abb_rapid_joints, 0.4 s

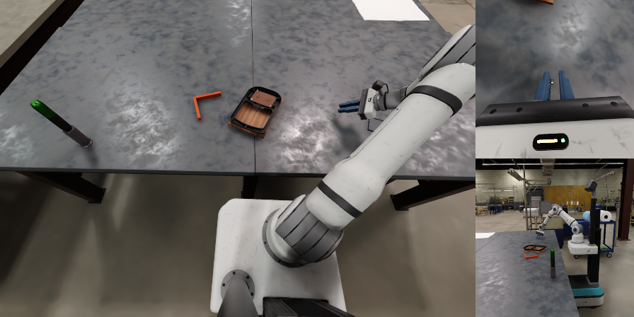R joints 44 49 89 52 68 25, 578 -268 50, 37 65 -66, 93 -28 24, 14. Torso joints 405. Base. Camera -11 152 658, 48 2 -88, 4 -100 0
MoveAbsJ [43.6,48.9,89.4,51.7,67.9,25.0], vmax, fine, tool0;
g_MoveTo 13.8;
Set_torso [405.0];
Set_base [0.0,0.0,0.0];

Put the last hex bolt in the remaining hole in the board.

MoveAbsJ [46.4,55.3,87.0,60.2,76.6,35.9], vmax, fine, tool0;
Set_base [0.1,0.0,0.0];
